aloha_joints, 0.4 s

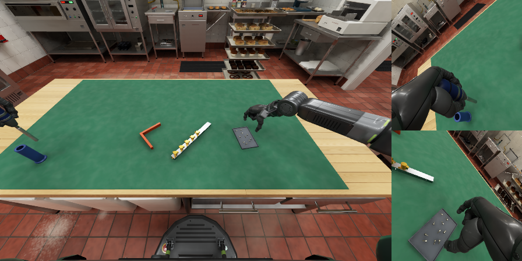R joints 89 58 -97 92 78 -43 14, 562 -280 113, 0 -1 -100, 90 43 0, 48, tips 15 4 124, 15 90 125, 6 43 74, -10 40 66, -21 39 60. L joints 33 77 7 71 78 -85 -20, 423 650 282, 0 0 -100, -100 0 0, 25, tips 15 -26 124, 23 -66 125, 5 -66 125, -10 -43 56, -22 -41 51. Torso joints 267. Base. Head 0 46. Camera 103 2 593, 65 0 -76, 0 -100 0
[0.584, 1.349, 0.116, 1.243, 1.366, -1.492, -0.347, 0.26, 0.015, -0.026, 0.124, 0.023, -0.066, 0.125, 0.005, -0.066, 0.125, -0.010, -0.043, 0.056, -0.022, -0.041, 0.051, 1.550, 1.016, -1.692, 1.612, 1.368, -0.744, 0.240, 0.50, 0.015, 0.004, 0.124, 0.015, 0.090, 0.125, 0.006, 0.043, 0.074, -0.010, 0.040, 0.066, -0.021, 0.039, 0.060, 0.267, 0.000, 0.000, 0.000, 0.000, 0.797]

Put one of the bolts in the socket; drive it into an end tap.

[0.585, 1.350, 0.116, 1.244, 1.367, -1.493, -0.346, 0.11, 0.019, -0.058, 0.112, 0.021, -0.049, 0.119, 0.005, -0.050, 0.118, -0.011, -0.043, 0.056, -0.021, -0.041, 0.051, 1.549, 1.016, -1.692, 1.613, 1.368, -0.744, 0.240, 0.73, 0.015, -0.012, 0.123, 0.015, 0.106, 0.123, 0.006, 0.043, 0.074, -0.010, 0.041, 0.065, -0.021, 0.039, 0.060, 0.267, 0.000, 0.000, 0.000, 0.000, 0.797]
